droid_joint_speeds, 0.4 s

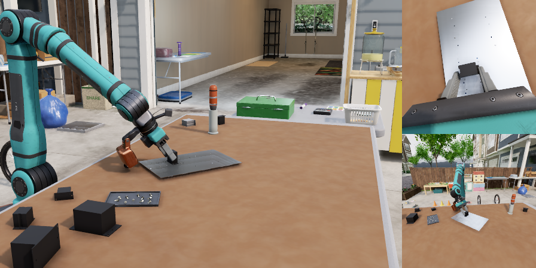R joints 13 -4 125 41 46 97, 638 -25 38, 40 39 -83, 69 -72 0, 43. Camera 1116 -1373 475, -25 94 -25, 97 26 0

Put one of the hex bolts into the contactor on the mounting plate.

[0.03, -0.04, -0.02, -0.03, 0.06, 0.02, 0.61]
